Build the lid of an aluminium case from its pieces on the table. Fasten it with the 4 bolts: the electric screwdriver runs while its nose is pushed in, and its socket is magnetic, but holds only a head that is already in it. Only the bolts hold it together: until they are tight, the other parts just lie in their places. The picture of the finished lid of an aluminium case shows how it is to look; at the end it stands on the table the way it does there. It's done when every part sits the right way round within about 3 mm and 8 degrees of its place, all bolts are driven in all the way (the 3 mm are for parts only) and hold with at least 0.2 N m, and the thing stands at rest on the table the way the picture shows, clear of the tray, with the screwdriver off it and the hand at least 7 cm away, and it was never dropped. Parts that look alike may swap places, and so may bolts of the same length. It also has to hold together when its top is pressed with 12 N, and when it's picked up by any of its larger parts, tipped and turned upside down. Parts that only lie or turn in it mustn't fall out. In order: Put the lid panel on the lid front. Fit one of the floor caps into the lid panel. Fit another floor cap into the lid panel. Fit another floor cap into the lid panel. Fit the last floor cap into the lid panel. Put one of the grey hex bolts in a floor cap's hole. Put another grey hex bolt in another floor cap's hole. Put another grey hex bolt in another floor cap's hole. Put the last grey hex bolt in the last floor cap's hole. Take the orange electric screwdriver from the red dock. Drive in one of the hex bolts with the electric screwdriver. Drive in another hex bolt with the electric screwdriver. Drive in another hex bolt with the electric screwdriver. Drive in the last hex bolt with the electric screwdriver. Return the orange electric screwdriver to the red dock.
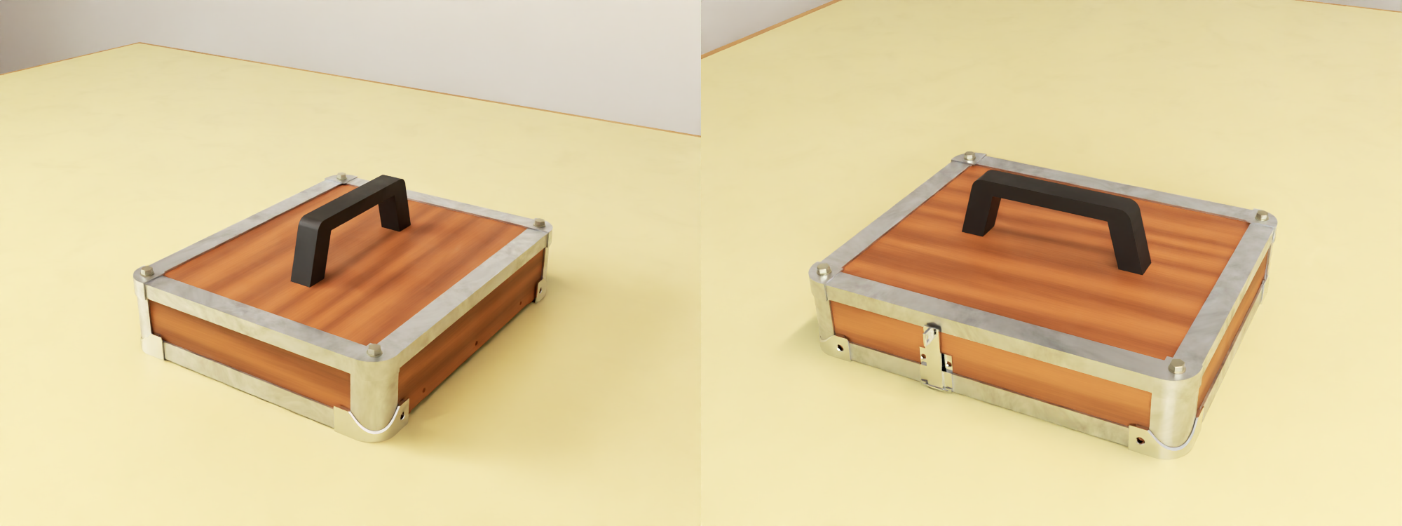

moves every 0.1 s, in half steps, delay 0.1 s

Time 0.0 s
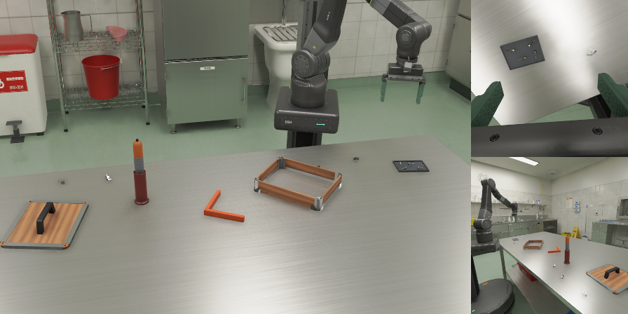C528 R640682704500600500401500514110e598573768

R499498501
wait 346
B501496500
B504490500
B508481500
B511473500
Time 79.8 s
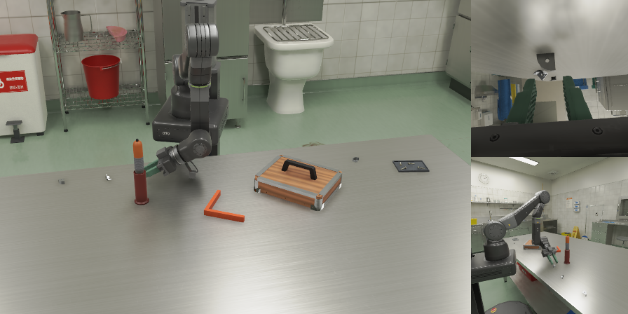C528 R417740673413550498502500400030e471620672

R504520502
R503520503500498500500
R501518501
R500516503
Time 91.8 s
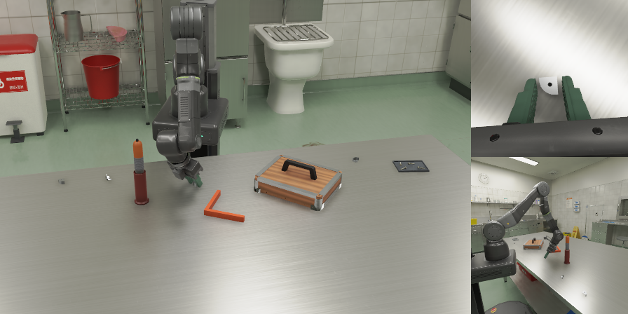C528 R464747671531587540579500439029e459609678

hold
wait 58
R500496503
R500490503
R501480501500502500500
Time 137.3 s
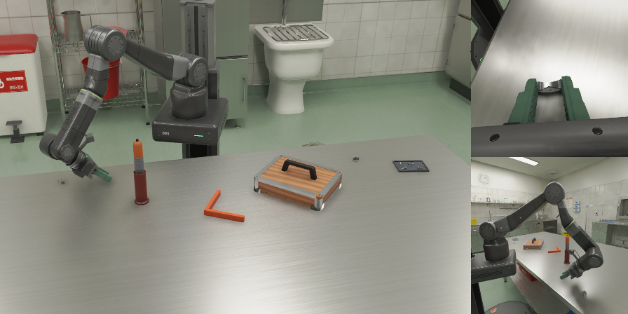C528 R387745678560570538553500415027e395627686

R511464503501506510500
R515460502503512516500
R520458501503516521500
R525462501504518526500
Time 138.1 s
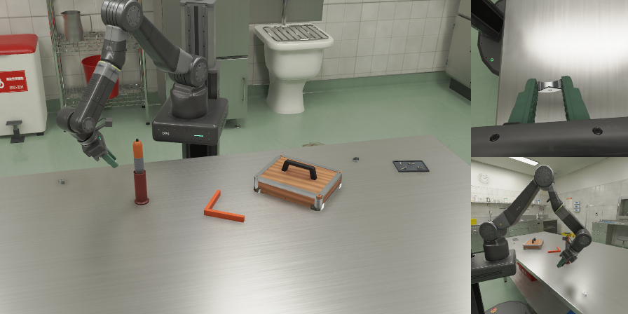C528 R395731678544584531532518407027e408607693

R527478500504518529500
R527484500505518530500
R528488499505520530500
R528492499504520529500
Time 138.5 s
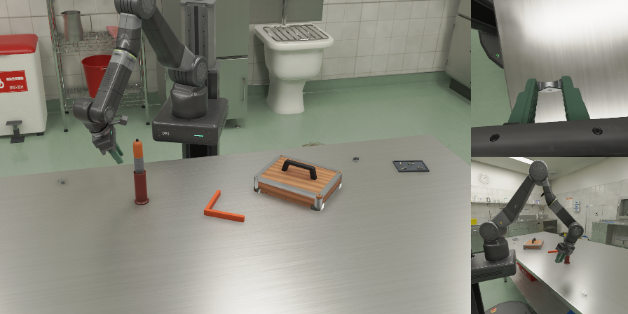C528 R401727677528592529511527404027e421596697

R527494500504520529500
R528496499504520529500
R530498500504518529500
R528498502504518529500
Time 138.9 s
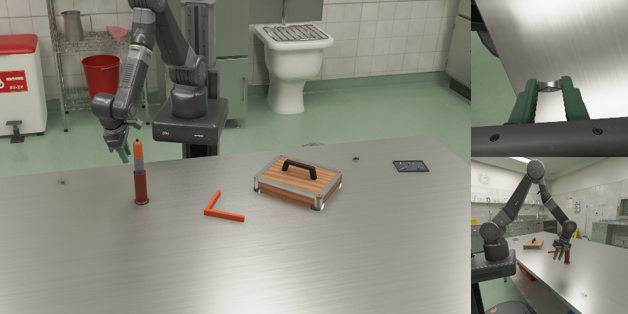C528 R407727677512595530491531405027e430592698

R525496501505520530500
R524496500505520530500
R527498500504520529500
R530500500504520529500
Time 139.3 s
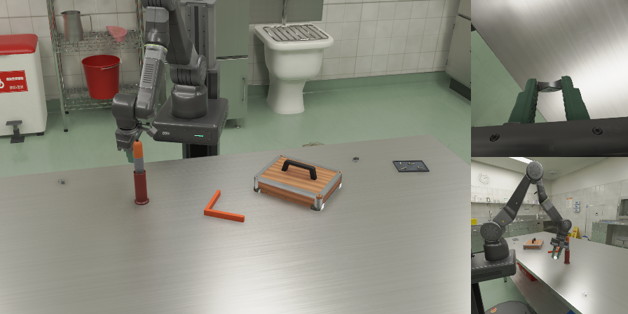C528 R412726676496594533470530409027e439591697

R528502502504520529500
R528504502506520527500
R527506503507520529500
R525510501505520530500
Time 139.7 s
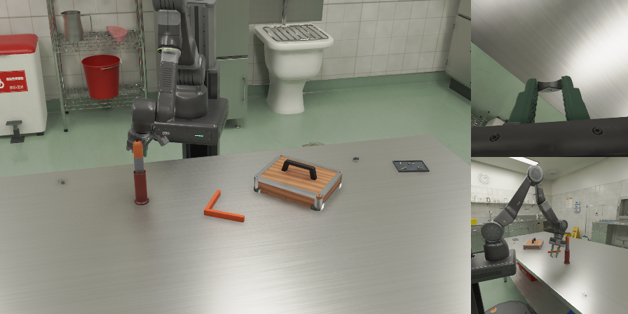C528 R418727676483591538454527416027e446592694

R527514500504520529500
R527518500504520529500
R526522499504520529500
R526528499504518529500
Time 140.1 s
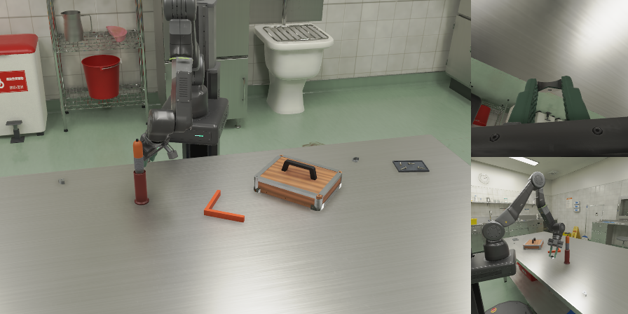C528 R424731676469583546435516426027e456599686

R524534500506518527500
R524540500506520527500
R521542500503518524500
R518538500502514520500
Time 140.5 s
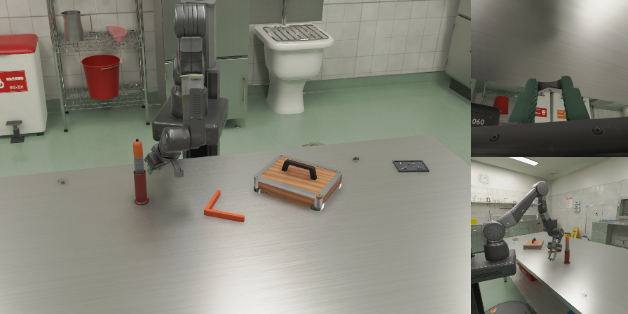C528 R428738675460575553424506435027e462608679

R513532502504508513500
R506528500502504506500
R501522501
R500516500
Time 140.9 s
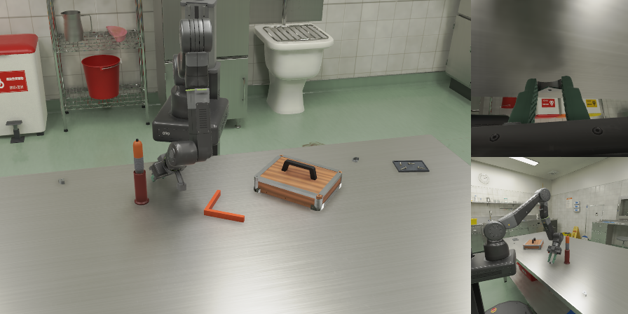C528 R431746675457570557420501439027e467618672

R500510500
R500504500499500501500
R500500503
hold
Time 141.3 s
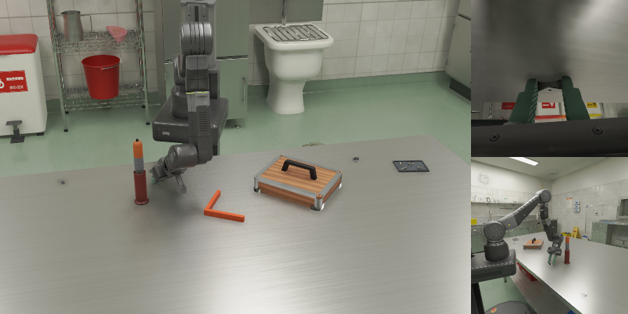C528 R431747675457571556420500439027e467619672

hold
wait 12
R499500501500500500510
hold
hold
